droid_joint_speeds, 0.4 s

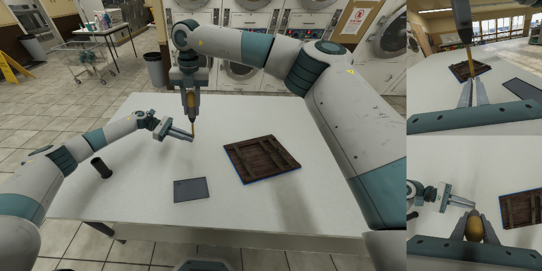R joints 102 3 -88 73 -80 95 71, 635 79 269, 0 0 -100, -1 -100 0, 35. L joints 60 39 -71 74 -36 67 -91, 636 90 114, -17 -95 -26, -98 18 0, 10. Torso joints 651. Base. Camera 139 6 619, 72 4 -70, 5 -100 0

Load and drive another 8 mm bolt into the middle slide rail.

[0.02, 0.03, 0.01, 0.03, 0.01, 0.01, 0.01, 0.80, 0.05, 0.08, -0.04, 0.06, -0.05, 0.01, 0.08, 0.92, 0.000, 0.000, 0.000, 0.000]
